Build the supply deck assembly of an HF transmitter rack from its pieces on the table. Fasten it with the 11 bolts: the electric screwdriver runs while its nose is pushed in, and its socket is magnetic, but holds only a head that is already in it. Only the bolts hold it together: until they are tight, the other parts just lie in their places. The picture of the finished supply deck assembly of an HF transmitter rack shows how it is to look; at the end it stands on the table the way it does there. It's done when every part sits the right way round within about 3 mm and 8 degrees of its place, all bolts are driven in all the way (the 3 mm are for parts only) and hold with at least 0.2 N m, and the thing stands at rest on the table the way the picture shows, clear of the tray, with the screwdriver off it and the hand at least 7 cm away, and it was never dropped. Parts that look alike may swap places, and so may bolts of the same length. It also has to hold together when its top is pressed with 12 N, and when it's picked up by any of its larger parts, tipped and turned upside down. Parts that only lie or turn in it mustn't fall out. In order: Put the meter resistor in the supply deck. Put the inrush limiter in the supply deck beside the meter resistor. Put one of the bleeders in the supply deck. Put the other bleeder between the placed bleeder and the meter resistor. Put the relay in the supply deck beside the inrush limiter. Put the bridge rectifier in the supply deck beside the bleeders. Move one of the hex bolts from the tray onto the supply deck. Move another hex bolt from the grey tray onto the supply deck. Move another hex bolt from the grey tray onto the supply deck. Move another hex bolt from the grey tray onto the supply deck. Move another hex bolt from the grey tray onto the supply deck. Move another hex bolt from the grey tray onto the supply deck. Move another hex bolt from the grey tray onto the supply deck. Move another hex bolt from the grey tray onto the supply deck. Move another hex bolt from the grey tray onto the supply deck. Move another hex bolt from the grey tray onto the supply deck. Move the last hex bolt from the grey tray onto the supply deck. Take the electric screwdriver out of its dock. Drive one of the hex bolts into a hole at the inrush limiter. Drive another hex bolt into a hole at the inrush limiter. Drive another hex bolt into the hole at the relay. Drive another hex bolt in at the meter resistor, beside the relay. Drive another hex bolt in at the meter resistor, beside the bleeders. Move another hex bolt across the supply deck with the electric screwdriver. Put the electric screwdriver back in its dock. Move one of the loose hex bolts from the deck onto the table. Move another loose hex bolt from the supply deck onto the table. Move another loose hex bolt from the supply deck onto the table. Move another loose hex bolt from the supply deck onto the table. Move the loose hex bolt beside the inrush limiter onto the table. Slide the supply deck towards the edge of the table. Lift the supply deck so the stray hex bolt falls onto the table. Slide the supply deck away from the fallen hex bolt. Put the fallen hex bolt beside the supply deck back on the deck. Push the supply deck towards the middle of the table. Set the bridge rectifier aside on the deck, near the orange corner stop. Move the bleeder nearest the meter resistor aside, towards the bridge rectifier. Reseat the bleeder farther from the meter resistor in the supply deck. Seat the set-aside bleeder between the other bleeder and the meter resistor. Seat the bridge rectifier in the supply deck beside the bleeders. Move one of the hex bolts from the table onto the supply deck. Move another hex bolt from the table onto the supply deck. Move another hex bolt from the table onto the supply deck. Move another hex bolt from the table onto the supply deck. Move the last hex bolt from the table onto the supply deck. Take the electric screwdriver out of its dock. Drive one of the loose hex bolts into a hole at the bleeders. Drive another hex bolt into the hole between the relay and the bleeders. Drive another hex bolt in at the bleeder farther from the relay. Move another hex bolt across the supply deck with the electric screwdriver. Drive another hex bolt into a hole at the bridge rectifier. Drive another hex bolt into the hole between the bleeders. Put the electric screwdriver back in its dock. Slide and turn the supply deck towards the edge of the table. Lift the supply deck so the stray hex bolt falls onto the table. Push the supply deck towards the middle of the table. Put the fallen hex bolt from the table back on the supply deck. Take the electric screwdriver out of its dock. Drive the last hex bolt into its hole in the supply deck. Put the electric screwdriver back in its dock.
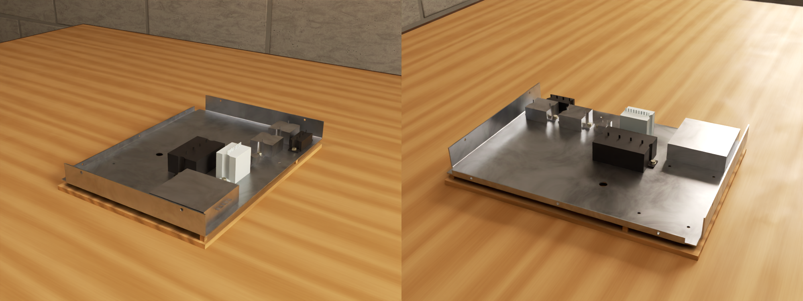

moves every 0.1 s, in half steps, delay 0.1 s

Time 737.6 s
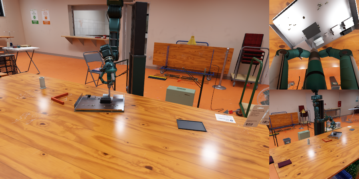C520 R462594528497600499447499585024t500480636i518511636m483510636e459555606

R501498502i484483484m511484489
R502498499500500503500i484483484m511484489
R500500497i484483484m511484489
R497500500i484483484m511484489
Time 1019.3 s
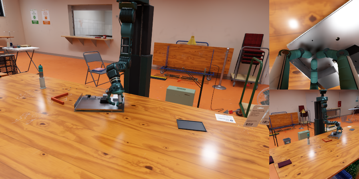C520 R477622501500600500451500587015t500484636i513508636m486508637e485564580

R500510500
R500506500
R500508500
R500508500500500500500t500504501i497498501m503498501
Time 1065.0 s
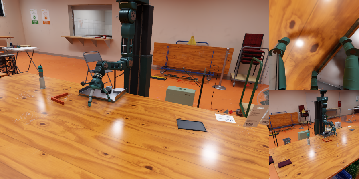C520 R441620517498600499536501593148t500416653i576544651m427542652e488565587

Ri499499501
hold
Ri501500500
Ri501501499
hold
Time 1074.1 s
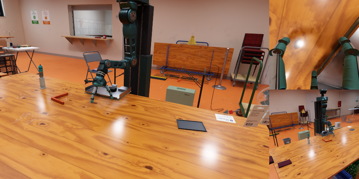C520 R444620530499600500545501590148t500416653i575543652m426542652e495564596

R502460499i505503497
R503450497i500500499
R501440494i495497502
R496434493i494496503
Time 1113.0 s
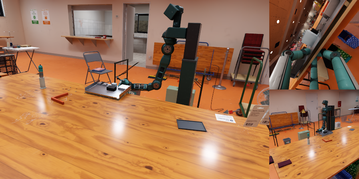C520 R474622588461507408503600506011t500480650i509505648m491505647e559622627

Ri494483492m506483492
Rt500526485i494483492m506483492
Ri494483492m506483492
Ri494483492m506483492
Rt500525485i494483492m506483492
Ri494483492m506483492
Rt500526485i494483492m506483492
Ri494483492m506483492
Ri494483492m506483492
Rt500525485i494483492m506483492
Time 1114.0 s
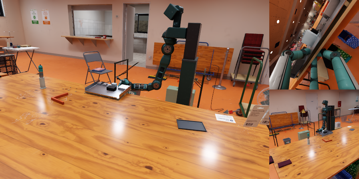C520 R474622588461507408503600506011t500480650i509505648m491505647e559622627

Ri494483492m506483492
Rt500526485i494483492m506483492
Ri494483492m506483492
Ri494483492m506483492
Ri494483492m506483492
Ri494483492m506483492
Ri494483492m506483492
Ri494483492m506483492
Ri494483492m506483492
Ri494483492m506483492
Ri494483492m506483492
Ri494483492m506483492
Ri494483492m506483492
Ri494483492m506483492
Ri494483492m506483492
Ri494483492m506483492
Ri494483492m506483492
Ri494483492m506483492
Ri494483492m506483492
Ri494483492m506483492
Rt500526484i494483492m506483492
R501492502500500500500i494483492m506483492
R501490502i494483492m506483492
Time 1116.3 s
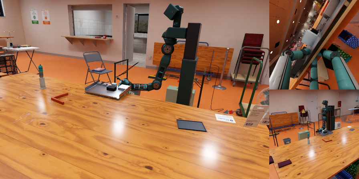C520 R474622588461507408503600506011t500480650i509505648m491505647e559622627

R500488500503500500500i494483492m506483492
R500486500503500500500t500522489i480489485m520489485
R501484502504500499500
R503482500506500498500
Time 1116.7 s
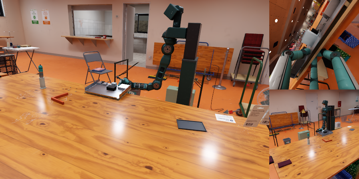C520 R474621588461510408504600509010t500480650i509505647m491505647e560622627

R502478499506500498500
R502474499507500496500
R502472496510500497500m518489486
R502472496510500497500i482489486
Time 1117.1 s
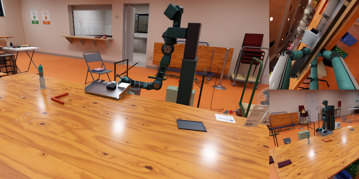C520 R474617588462517409507599515010t500479650i508505647m492505647e561622627

R499472496510500497500
R494476492512500495500t500523489i484491488m515491489
R494476492512500495500
R496476493509500495500
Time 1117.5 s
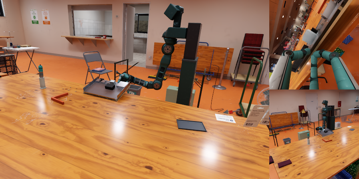C520 R473612587462524411509597523000t500484648i505503645m496502644e560622627

R495492491509500495500t500513494i482490487m516491489
R498496494507500496500t500513493m516490488
R501500502497500500500t500514492i481489486m517490487
Rt500515492m518490487
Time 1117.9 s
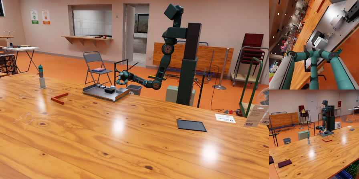C520 R473609586463530412511595528000t500491647i504502646m497502645e559622627

Ri481489485
R500500500t500515491i480489484m519489486
Rt500516490i479488484
Rm519489485
Ri479488483
R500500500503500500500t500517490
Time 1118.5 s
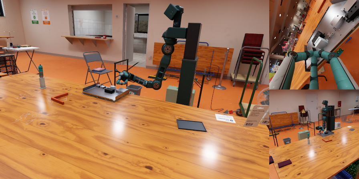C520 R473609586463528411511596525000t500491648i504502647m497502646e559622627

R499496498509500498500
R499494498512500495500m520489485
R499494498i479488482m520488484
Rt500517489i478488482
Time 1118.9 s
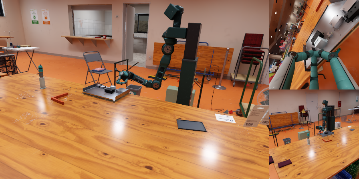C520 R473609586463534413513594531000t500491649i504502647m497502646e558622627

hold
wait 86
R500496500
R500486500e500486500
R498474501e500472500
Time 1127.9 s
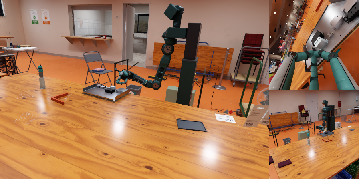C520 R473608586463534413513594531000t500491649i504502647m497502646e558622627

R500466500e502462499
R500460500e502456499
R500450500e502448499
R500442500e500440500
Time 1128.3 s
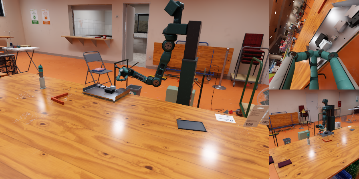C520 R473600586463533413513594531000t500491649i504502647m497502646e558614627

R500436500e502432499
R500430500e503420500
R500426500e504410499
R500426500e509398498
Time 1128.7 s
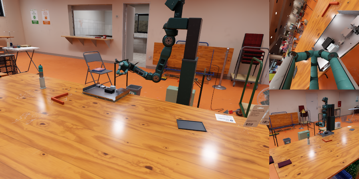C520 R473586586463534413513594531000t500491649i504502647m497502646e557604627

R500424500501500502500e512386498
R500424500e515374496
R500426500500500500500e517366496
R500430500e522358495
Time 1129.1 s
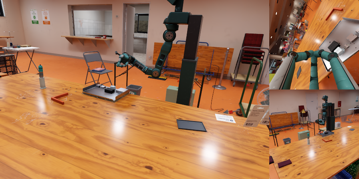C520 R473570586463534414513594532000t500491649i504502647m497502646e555594628

R500434500e526352494
R500442500e529350494
R500450500e532352492
R500458500e533358493
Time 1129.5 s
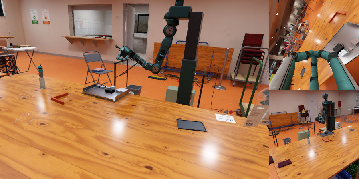C520 R473557586463534413513594531000t500491649i504502647m497502646e554583628

R500466500e533366493
R500476500e533378493
R500486500e530394493
Re526414494
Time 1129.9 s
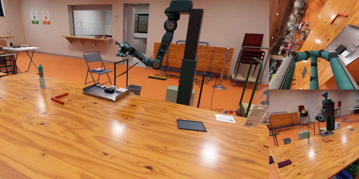C520 R473550586463534413513594531000t500491649i504502647m497502646e555574628

Re520432496
Re513450497
hold
hold
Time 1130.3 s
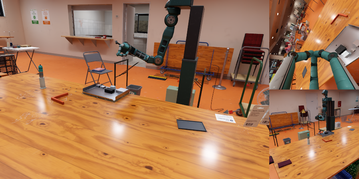C520 R473550586463534413513594531000t500491649i504502647m497502646e558564627

hold
hold
Rt500513493i485491489m514492490
Rt500493504i501500502m498501503
Rt500462511i524514510m468519512
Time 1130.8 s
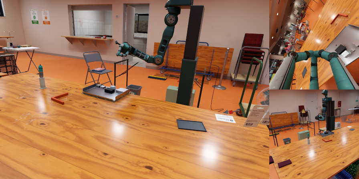C520 R473550586463534413513594531000t500491649i504503648m497502647e558563627

Rt500438507i556533508m442533509
Rt500439499i556532504m439535501
Rt500468495i538522497
Rt500483495i523513494m480511494
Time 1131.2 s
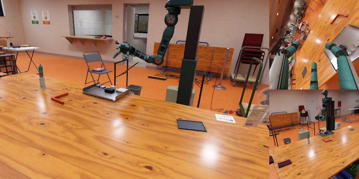C520 R473550586463534413513594531108t500433658i550529659m447531659e558563627

R500500500i512507495
Rt500495498i507504497
Rt500498499
hold
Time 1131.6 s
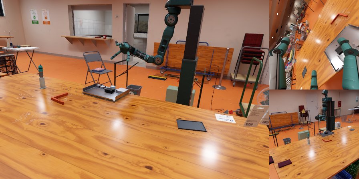C520 R473550586463534413513594531148t500416653i572542653m427542653e558563627

hold
Rt500501500
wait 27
R500502500502500499500
R502508499507498499500
R506518495512496498500t500503500i498499500m502499500
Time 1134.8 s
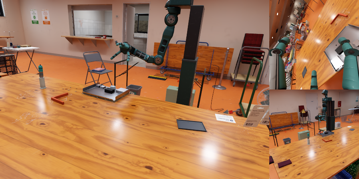C520 R473550586463534413513594532148t500416653i573542653m427542653e558563627

R511534488522492498500t500508500i493496500m507496500
R516552482533488496500t500512500i490494500m510494500
R515568474546484493500t500510500i491495500m509495500
R518582469553482492500t500507499i491495499m509495499
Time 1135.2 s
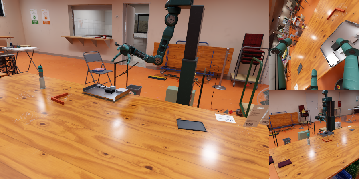C520 R475557584469548418512588546135t500425653i566538653m434538653e557563627

R522590466558480491500t500505500i491495500m509495500
R523592468559480490500t500505500i491495500m509495500
R524592470560480491500t500506500i490494500m510494500
R524590470560480491500t500507500i490494500m510494500
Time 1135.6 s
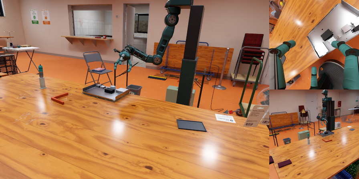C520 R479577578483579441509561579112t500433653i554531653m445531653e553562624

R521590469558480491500t500508500i490494500m510494500
R520588471555480491500t500508500i490494499m510494499
R518578475549482493500t500508500i490494495m510494495
R516560479540486495500t500508500i490494490m510494490
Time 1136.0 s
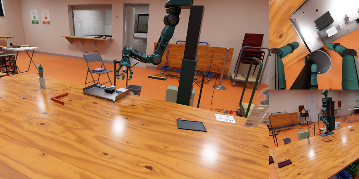C520 R484597572495597477498523597086t500443653i542524652m458524653e549561617

R511540485529490497500t500509500i489494485m511494485
R509524492517494499500t500512495i490494489m510494489
R503510497507498499500t500512490i491495494m509495494
Rt500511487i491495498m509495498
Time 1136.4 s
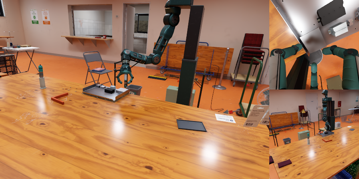C520 R487607569499600499491501600056t500455651i528516638m472516638e546559611

Rt500512489i489494499m511494499
Rt500510494i491495500m509495500
Rt500507497i496498500m504498500
Rt500505499i497499500m503499500
